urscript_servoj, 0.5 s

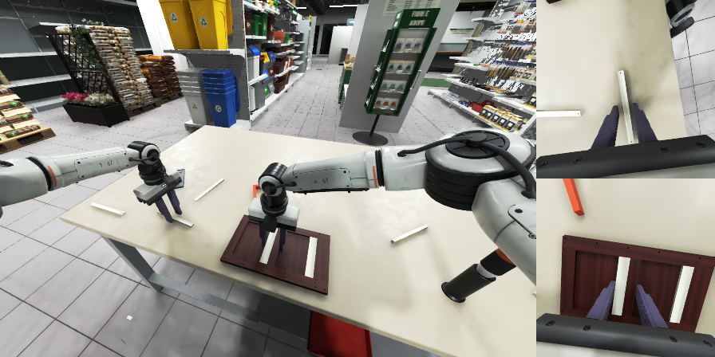R joints 96 4 -117 77 -77 66 83, 480 3 19, 0 0 -100, -26 -97 0, 44. L joints 91 41 -111 59 -78 73 -95, 580 367 21, 0 0 -100, -93 36 0, 30. Torso joints 305. Base. Head 2 38. Camera 156 4 527, 79 3 -61, 4 -100 0
servoj([1.6829, 0.0772, -2.0407, 1.3467, -1.3418, 1.1486, 1.4535]) # right
rq_move(166) # right
servoj([1.5827, 0.7091, -1.9405, 1.0246, -1.3693, 1.2663, -1.6571]) # left
rq_move(196) # left
set_torso([0.305])
set_base([0.000, 0.000, 0.0000])
set_head([0.0434, 0.6552])

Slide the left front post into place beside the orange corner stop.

servoj([1.6828, 0.0775, -2.0408, 1.3466, -1.3417, 1.1483, 1.4550]) # right
rq_move(131) # right
servoj([1.5652, 0.6966, -1.9389, 0.9980, -1.3644, 1.2645, -1.6701]) # left
rq_move(255) # left
set_base([0.000, 0.000, -0.0004])
